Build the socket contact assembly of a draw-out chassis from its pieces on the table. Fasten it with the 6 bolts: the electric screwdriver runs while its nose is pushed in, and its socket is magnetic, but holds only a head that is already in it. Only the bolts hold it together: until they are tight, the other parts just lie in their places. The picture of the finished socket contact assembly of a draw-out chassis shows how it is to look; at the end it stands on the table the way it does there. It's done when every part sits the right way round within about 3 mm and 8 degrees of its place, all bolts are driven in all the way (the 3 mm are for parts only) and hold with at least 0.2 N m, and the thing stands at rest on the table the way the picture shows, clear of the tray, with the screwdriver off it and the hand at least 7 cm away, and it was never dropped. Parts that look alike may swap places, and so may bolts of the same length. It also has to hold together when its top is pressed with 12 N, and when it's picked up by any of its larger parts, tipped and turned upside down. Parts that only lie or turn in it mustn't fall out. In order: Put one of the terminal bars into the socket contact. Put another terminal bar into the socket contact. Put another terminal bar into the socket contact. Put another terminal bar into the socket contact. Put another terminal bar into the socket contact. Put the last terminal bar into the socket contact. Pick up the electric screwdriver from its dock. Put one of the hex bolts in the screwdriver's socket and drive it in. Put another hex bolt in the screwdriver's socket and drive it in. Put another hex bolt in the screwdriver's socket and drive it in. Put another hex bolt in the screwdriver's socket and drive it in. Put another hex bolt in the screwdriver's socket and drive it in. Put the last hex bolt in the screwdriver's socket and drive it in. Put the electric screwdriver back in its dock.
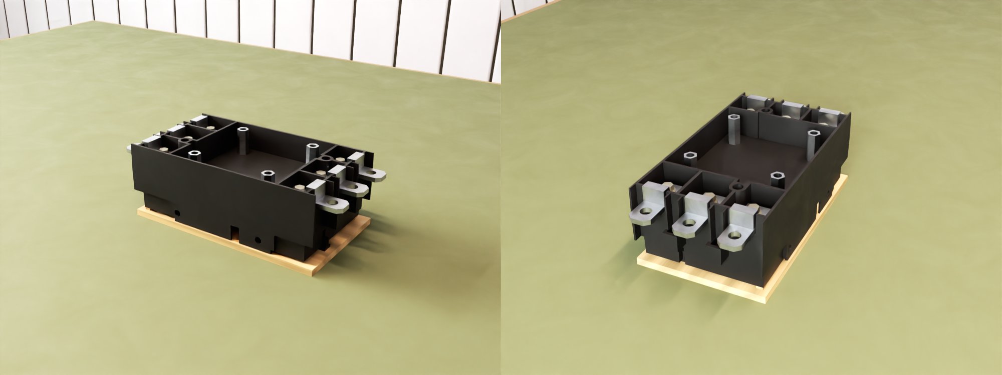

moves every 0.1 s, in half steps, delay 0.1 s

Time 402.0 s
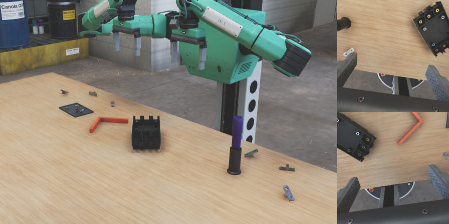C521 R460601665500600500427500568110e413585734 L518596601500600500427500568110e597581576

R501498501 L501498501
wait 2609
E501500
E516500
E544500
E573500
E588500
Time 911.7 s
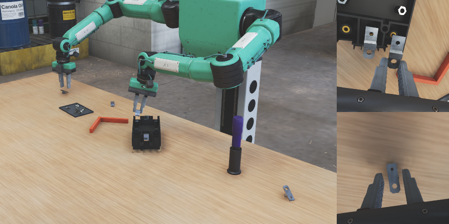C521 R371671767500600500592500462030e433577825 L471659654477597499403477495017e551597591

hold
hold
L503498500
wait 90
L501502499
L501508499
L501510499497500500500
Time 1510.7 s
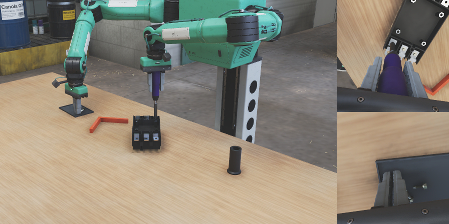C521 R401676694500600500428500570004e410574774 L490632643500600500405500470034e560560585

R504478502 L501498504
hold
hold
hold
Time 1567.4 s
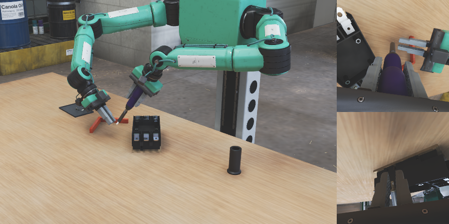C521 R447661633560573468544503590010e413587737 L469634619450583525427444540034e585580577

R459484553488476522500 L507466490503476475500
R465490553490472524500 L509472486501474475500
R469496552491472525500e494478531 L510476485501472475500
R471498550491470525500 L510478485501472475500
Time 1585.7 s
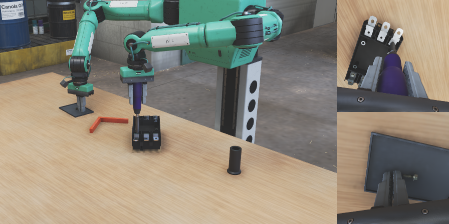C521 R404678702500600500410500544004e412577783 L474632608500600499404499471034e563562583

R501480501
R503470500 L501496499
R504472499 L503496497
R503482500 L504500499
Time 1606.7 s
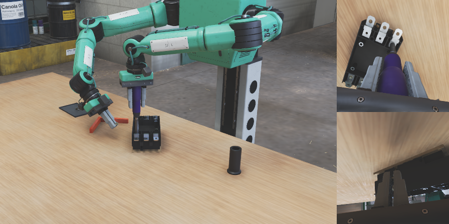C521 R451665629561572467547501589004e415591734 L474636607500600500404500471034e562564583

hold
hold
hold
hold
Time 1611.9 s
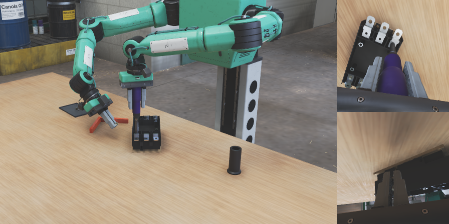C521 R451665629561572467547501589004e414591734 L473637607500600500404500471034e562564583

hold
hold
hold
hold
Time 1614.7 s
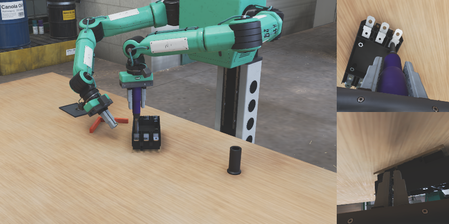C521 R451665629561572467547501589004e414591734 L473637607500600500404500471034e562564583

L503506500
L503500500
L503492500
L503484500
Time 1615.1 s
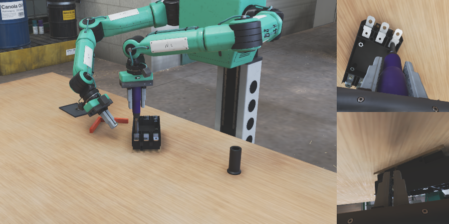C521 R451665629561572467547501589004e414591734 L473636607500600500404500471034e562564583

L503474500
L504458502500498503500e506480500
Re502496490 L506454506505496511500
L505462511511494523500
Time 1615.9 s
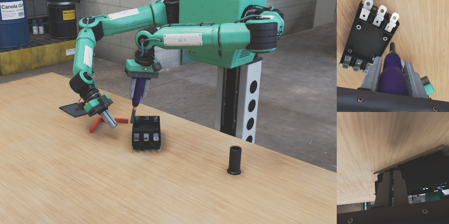C521 R451665629561572467547501589004e414590734 L474627611478597510408483464034e573564579

L492512530521490530500e540540490
L491518528519492529500
L490524524518494527500
L491526520516494523500
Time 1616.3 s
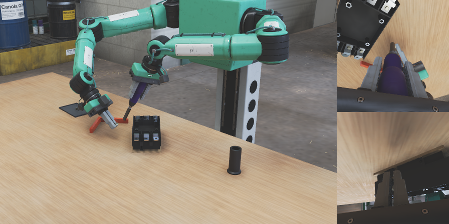C521 R451665629561572467547501588004e414591734 L471630617457588521416470455034e582572577

L494528514512496516500
L493522510505498509500
L493512507
hold
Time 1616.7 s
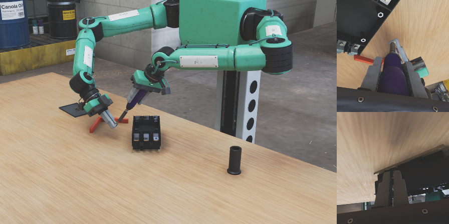C521 R451665629561572467547501589004e414591734 L469636619448582526420465451034e586579576

R501496501 L500500503501500501500
hold
hold
hold
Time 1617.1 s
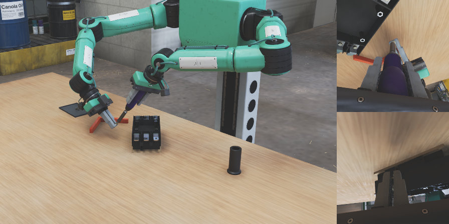C521 R451665629561572467547501589004e414591734 L469636620448581527420465450034e586580576

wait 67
L500500500
L497504500
L496504501
L497502503
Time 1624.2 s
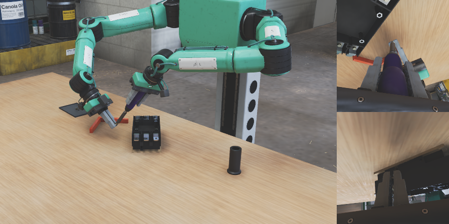C521 R451665629561572467547501589004e414591734 L468637619448581527420465450034e585581576

L500500503
L501500501
L500498500
L500498497
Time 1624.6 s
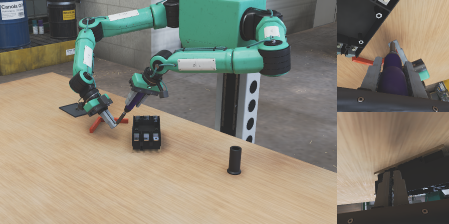C521 R451665629561572467547501588004e414591734 L468638619448581527420465450034e585581577

L503500500
L506500503
L504498507
L501496507
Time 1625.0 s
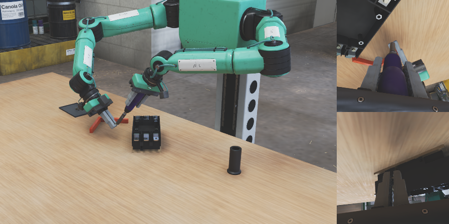C521 R451665629561572467547501589004e414591734 L468638619448581527421465450034e585581577

L497494506
L497494503
L499498499
L501500499
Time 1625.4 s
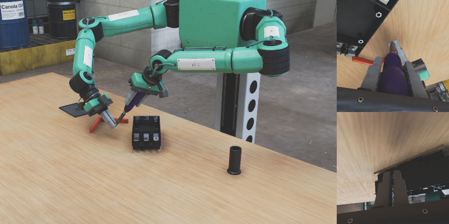C521 R451665629561572467547501589004e414591734 L468638620448581526420465450034e584581577

L504500499
L504500502
hold
L501500501493506501500
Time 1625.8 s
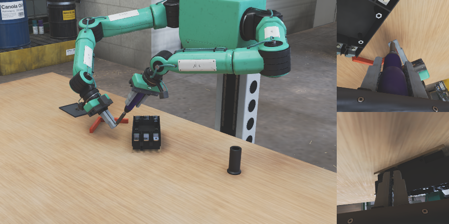C521 R451665629561572467547501589004e414591734 L468638619448581527421465450034e585582577

L499498501479530509500
L499498501466550516500
L500498500460560519500e493496501
L500496500459562520500
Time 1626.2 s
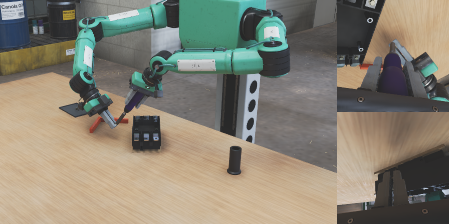C521 R451665629561572467547501588004e414591734 L467638620448581527415452478034e584582577

L500496500459562520500
L501496501459562520500
L500494500459562520500
L500494503467552518500e494496500
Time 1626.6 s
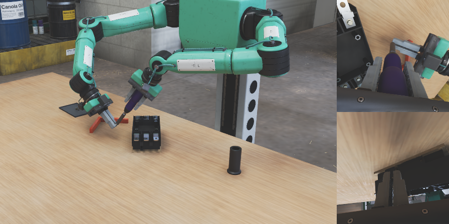C521 R451665629561572467547501588003e414591734 L467638620448581526425442532034e584582577

L500496503487518507500
L501496501504492499500
L501494499507488496500
L503498500
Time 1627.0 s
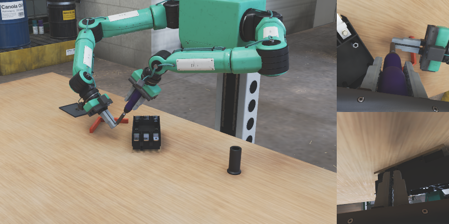C521 R450665629561572467547501588004e414591734 L467638620448581527431442543034e583581577

L503498500500498500500
hold
hold
hold
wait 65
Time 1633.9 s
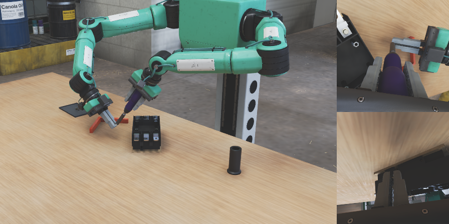C521 R451665629561572467547501588004e414591734 L467638620448581527431441542034e584581577

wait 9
R501500501500500500515
R501500501500500500511
hold
hold
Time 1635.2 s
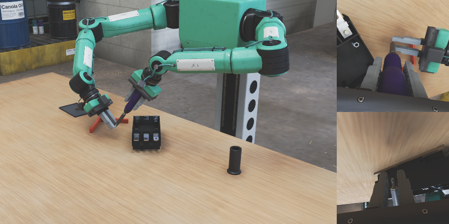C521 R451665629561572467547501588015e414592734 L467638619448581526431442542034e584581577

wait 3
R494488506 L508488500
R484478512500500500497 L516476496
R468468530504502504507 L520464492502494493500
R452468554508502512500 L520458492502486484500
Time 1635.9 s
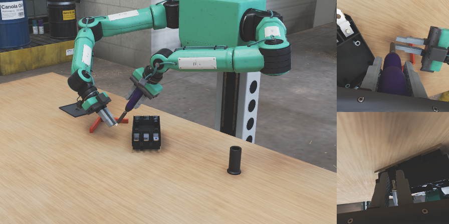C521 R448663631561572467547500588012e413591736 L469636619448581526430442542034e585580576

R443476574512504516500e486450549 L517456489503480477500
R436488589517506520500 L519462488503476475500
R438496592516506523500 L519468488503474475500
R440504596518506524500 L520476486501472475500
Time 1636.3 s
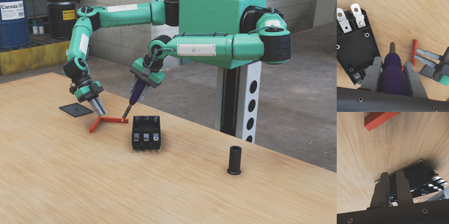C521 R436659646550582473550498587012e410581747 L472628616459589521416454529034e584572576

R443502596518506524500e496458556 L520474486501472475500
R442506602519506526500 L520478486499470476500e480470508
R444508601518506524500e502466557 L520482486499470476500
R444514601518508524500 L523490486498470474500
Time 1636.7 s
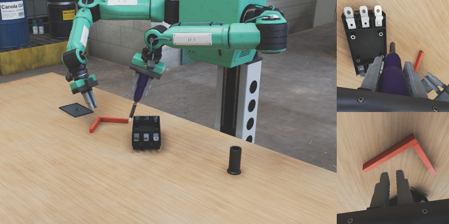C521 R423661667534592482554497584012e409572761 L476624613472595514405470510034e581564577

R441508595516508526500 L520482483495472477500
R438514600516508526500 L520490486495472477500
R440518596516508526500e507508557 L520498486493470479500e474476511
R441522592516508526500 L519504485493470479500
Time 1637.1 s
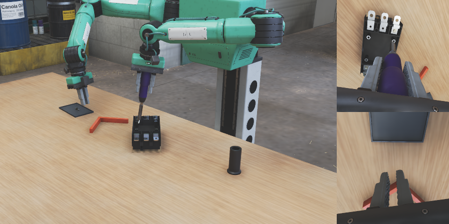C521 R410663687516598491560498580012e410568774 L480622610487599507401487490034e577560579

R453528578514506523500 L516508488493474481500
R465532561511504517500e506522530 L510516490493478484500
R479534542507502510500 L506520494495484491500e476500507
R492530521503502506500e500522503 L503522500497492494500
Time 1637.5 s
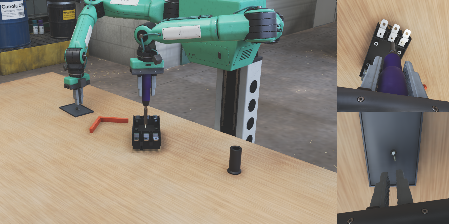C521 R401670702501600499563500577012e412571784 L482626607499600500404499472034e572557581

R500514506 L501510501
L504508502500500500500
L503494500
hold
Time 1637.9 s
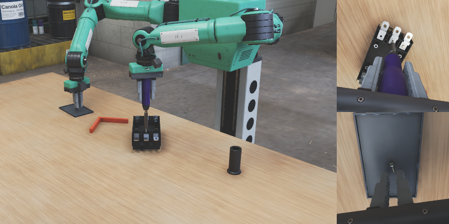C521 R400673704500600499564501577012e413574786 L482628607500600499405500470034e570558581

hold
hold
hold
R503498500
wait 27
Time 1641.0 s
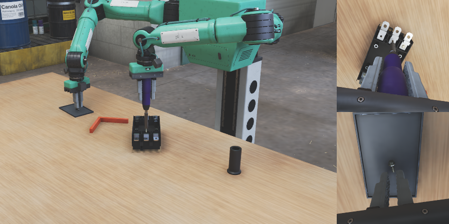C521 R400674704500600499564501577012e412574786 L482628607500600500405500470034e571558581

hold
hold
hold
hold
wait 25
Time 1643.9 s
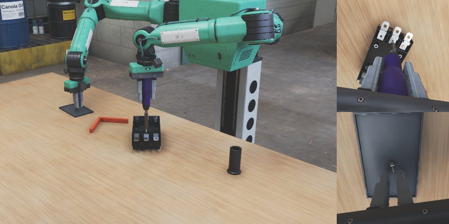C521 R400674704500600499564501577012e412574786 L482628607500600500405500470034e571558581

hold
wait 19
R501502501 L504500502
R500508503500498500500 L504506502
R500512503 L504510502
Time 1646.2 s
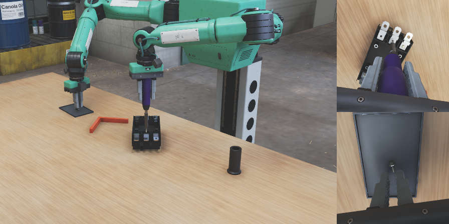C521 R400674704500600499564501577012e412574786 L482629608500600500405500470034e571558581

R501512501 L503510500
R503512500 L503508500
R504510502 L501508499
R504506502 L503506497
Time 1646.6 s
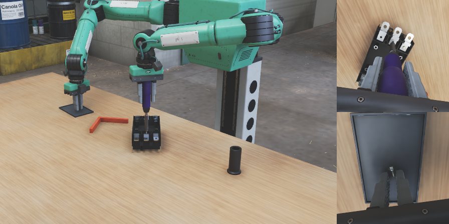C521 R400677704500600500563500577012e412575785 L482631608500600500405500470034e570560581

R503502503500500500488 L503502494
R501500501 L504500496
L506496500
hold
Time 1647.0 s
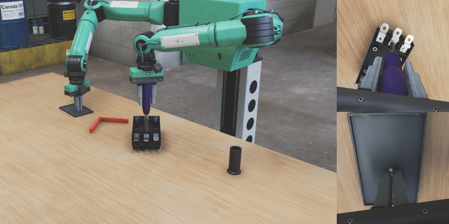C521 R400678704500600500563500577004e412576785 L482632607500600500405500470034e571561581

L504496504
L503496506
L500496506
R503496500 L497496503
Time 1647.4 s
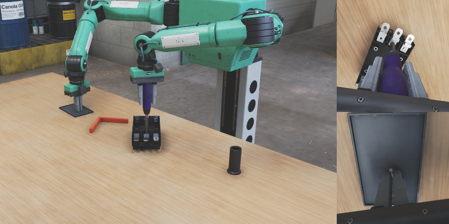C521 R400678704500600500563500577004e412576785 L483632607500600499405499470034e571561581

R503488500 L497496500
R504478499 L499496499
R504470499 L502496496
R503476500 L503498497
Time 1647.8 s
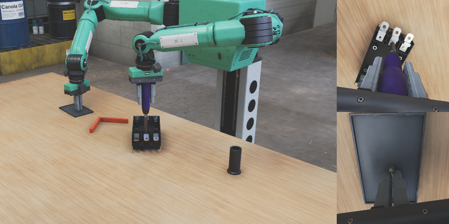C521 R400676704500600499563500578004e412575785 L482632608500600500405500470034e570561581

R501486501 L504498502
R503496500 L504498504
hold
hold
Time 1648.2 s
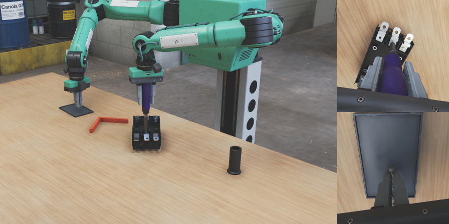C521 R400673704500600500563500577004e413574786 L482633608500600499405500470034e570561581

hold
hold
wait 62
R503494500500498500500 L503498500
R506484494500496500500 L504500502
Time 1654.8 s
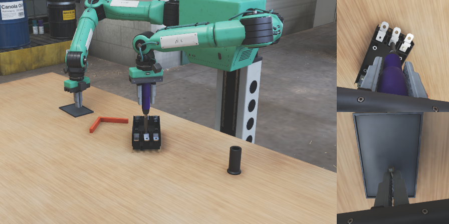C521 R400673704500600500563500577004e413574786 L482633608500600499405500470034e570561581

R510472488499492501500 L506502500
R519464476494484503500 L504504502
R525464468490474504500 L503504500
R528470462489466505500 L503502497
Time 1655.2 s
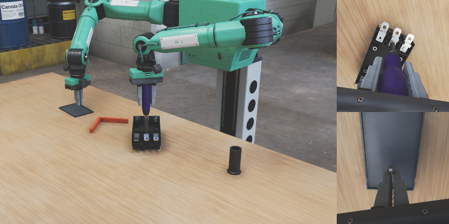C521 R402669702499600498558502581004e413573786 L482634608500600500405500470034e570561581

R529478461489464505500e496490484 L503500497
R531480460489464505500 L506500497
R532478458487464507500 L507500499
R536480457487462507500 L507500502
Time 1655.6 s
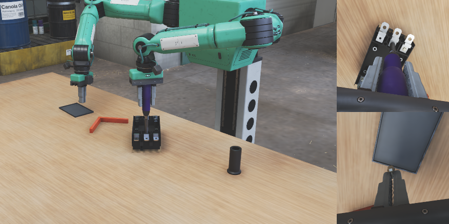C521 R407664693497599489535511593004e412571785 L482634607500600500404500470034e570562581

R535482456488464508500 L504500504
R535484456488464511500
R534486454488464511500 L501500504
R536490454488464511500e494494467 L501500501
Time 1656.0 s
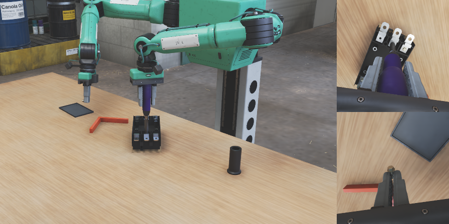C521 R414661684495598480508521597004e412571782 L482634608499600499405499470034e570561581

R536490451490464512500 L500500500
R536490454490464512500 L500500497
R536488457488464514500 L502500496
R536486457490466515500 L503500497
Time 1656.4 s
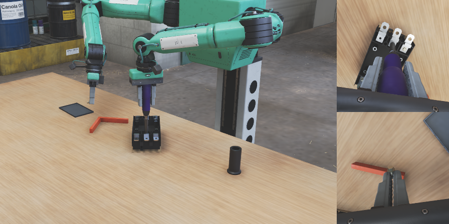C521 R421659674493595471481528594004e410570775 L482634608500600500404500470034e570561581

R536484454490466515500 L506500500
R536484451490466515500e497492459
R535484453490466518500
R534486454491466520500
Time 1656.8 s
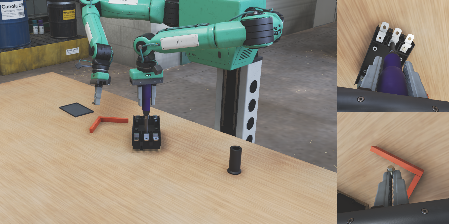C521 R429656665492592462455531584004e410569768 L482634607499600500405499470034e570561581

R535488453491466520500
R535488453491466520500
R535486453490466521500
R535486456490468521500
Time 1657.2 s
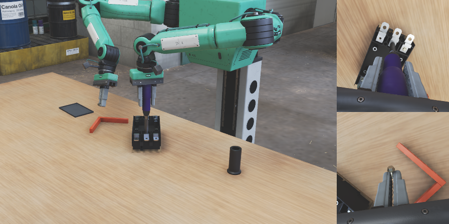C521 R435654655490588454432528568004e409569760 L482634607499600500405499470034e570562581

R534488457491468522500e502492453
R532486458491470522500
R534484457492470524500
R536488457492470524500
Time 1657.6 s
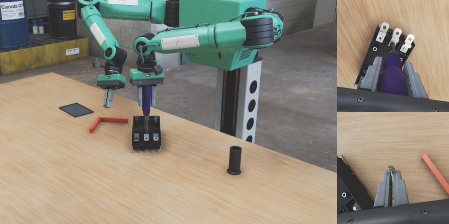C521 R442651645488583445414519548004e410568751 L482634607499600500405499470034e570561581

R536490457492470524500
R533490460492474521500
R531488463494480520500
R526488469495488513500
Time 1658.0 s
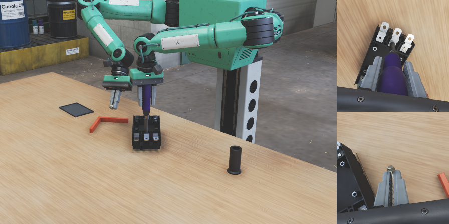C521 R449649636487577438404506528004e411568742 L482634607499600500405499470034e570561581

R520490475498494507500
R512494486
R506496494499498501500
hold
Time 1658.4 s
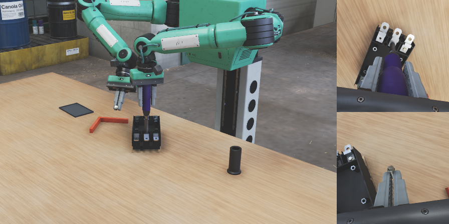C521 R453648631485576436402500522004e413567735 L482634607499600500405499470034e571561581

hold
hold
hold
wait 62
L503506500
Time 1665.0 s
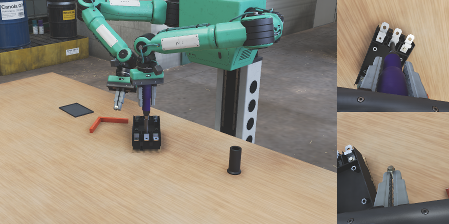C521 R453648631486575436402500522004e413567736 L482634607499600500405499470034e571561581

L504512499
L504514499
L503514500
hold
